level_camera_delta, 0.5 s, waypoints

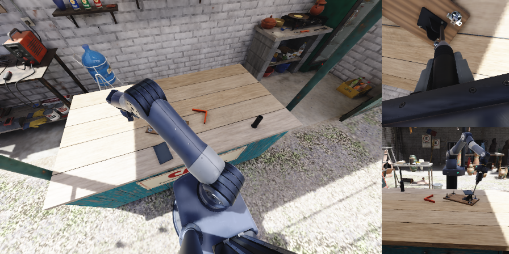R -331 640 540, 14 93 34, -78 31 -54, 32. Base. Camera 1604, 0 82 57, 100 0 0

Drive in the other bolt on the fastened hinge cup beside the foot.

R527480510483500525468 B500500500
